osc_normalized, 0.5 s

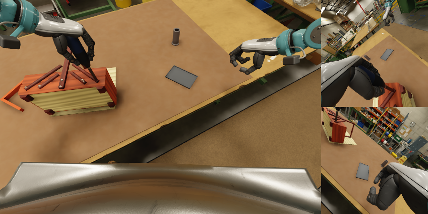R 487 -270 969, -8 11 -99, 82 58 0, 5, tips 18 33 106, 18 62 108, 6 43 74. L 461 243 1039, -1 -3 -100, -67 74 -1, 24, tips 16 -19 124, 24 -58 125, 7 -59 125. Base. Camera 127 0 1353, 46 1 -89, 2 -100 0

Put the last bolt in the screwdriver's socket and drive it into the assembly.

[0.000, 0.000, 0.000, 0.000, 0.000, 0.000, 0.90, 0.000, 0.000, 0.000, 0.000, 0.000, 0.000, 0.000, 0.000, 0.000, 0.001, -0.004, -0.009, 0.000, 0.000, 0.000, 0.82, 0.000, 0.000, 0.000, 0.000, 0.000, 0.000, 0.000, 0.000, 0.000, 0.000, 0.000, 0.000]
